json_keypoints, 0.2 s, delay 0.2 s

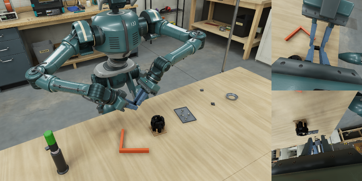R 440 -116 136, 0 77 -64, -100 0 0, 30. L 439 -91 150, 0 -64 -77, -100 -1 0, 18. Base. Camera 1119 -418 721, -75 35 -56, 46 89 -5
{"right": {"points": [440.3, -207.7, 213.4, 464.6, -115.8, 136.1, 414.9, -115.9, 136.3]}, "left": {"points": [439.3, -14.1, 242.1, 420.3, -91.2, 150.1, 458.3, -90.9, 149.9]}, "base": [0.0, 0.0, 0.000]}

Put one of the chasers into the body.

{"right": {"points": [439.5, -220.8, 222.0, 463.8, -128.9, 144.7, 414.1, -129.3, 144.6]}, "left": {"points": [448.4, -4.2, 252.2, 431.5, -74.2, 155.1, 460.6, -76.9, 156.4]}}
